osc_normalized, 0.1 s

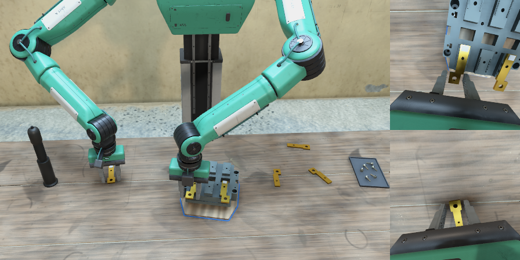R 412 -338 16, 0 -1 -100, 14 -99 1, 40. L 558 -73 78, 0 0 -100, 19 98 0, 36. Camera 1298 -93 864, -80 4 -60, 5 100 0

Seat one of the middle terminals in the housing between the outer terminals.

[0.000, 0.000, 0.000, 0.000, 0.000, 0.000, 0.26, 0.000, 0.000, 0.000, 0.000, 0.000, 0.000, 0.35]
